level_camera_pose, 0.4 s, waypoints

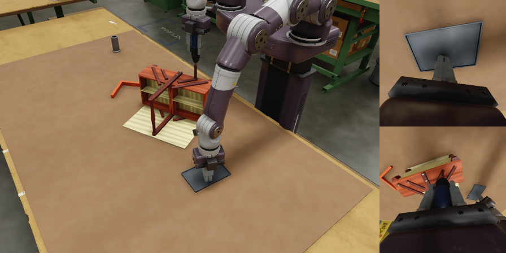R 21 499 1047, 0 100 0, 83 0 -56, 34. L 59 785 673, 0 100 0, 98 0 22, 2. Base. Camera 802, 0 64 77, 100 0 0
R505625512500600500583500444034 L515696418500600500598500522002 B500500500

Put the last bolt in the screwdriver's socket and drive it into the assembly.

R506618510499600497584500445000 L515696418500600500598500522000
